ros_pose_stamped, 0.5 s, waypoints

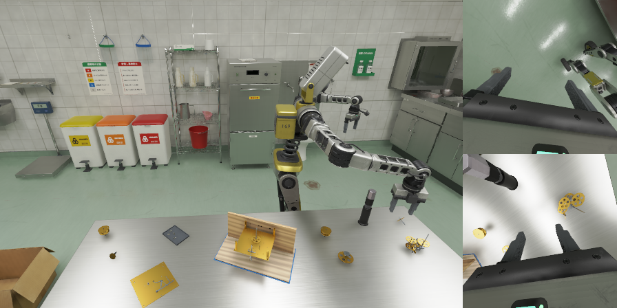R 394 -522 968, 1 9 -100, 99 -17 0, 61. L 430 300 1030, 0 0 -100, -76 -65 0, 110. Base. Camera -237 -1422 1650, -10 89 -44, 99 10 0
right_pose: {position: {x: 0.3937, y: -0.5222, z: 0.9684}, orientation: {x: -0.765, y: -0.643, z: -0.033, w: 0.028}}
right_gripper: {position: 0.0610}
left_pose: {position: {x: 0.4303, y: 0.3001, z: 1.0302}, orientation: {x: -0.908, y: 0.420, z: 0.001, w: 0.002}}
left_gripper: {position: 0.1100}
base: {forward: 0.0000, left: 0.0000, turn_left: 0.000}

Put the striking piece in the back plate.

right_pose: {position: {x: 0.3932, y: -0.5222, z: 0.9685}, orientation: {x: -0.765, y: -0.642, z: -0.034, w: 0.028}}
left_pose: {position: {x: 0.4301, y: 0.3000, z: 1.0303}, orientation: {x: -0.908, y: 0.420, z: 0.001, w: 0.002}}
base: {forward: 0.0923, left: 0.0000, turn_left: -0.001}
